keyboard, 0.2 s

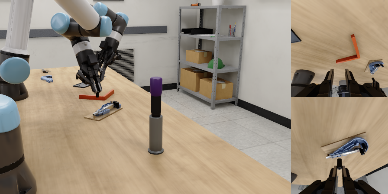R -200 292 1123, 35 82 -45, 78 1 63, 12. L -221 267 1425, -35 82 -46, 79 0 -61, 28. Camera 1163, 0 29 96, 100 0 0

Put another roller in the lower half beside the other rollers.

R> d37 r1 w27 k1 q4 x12
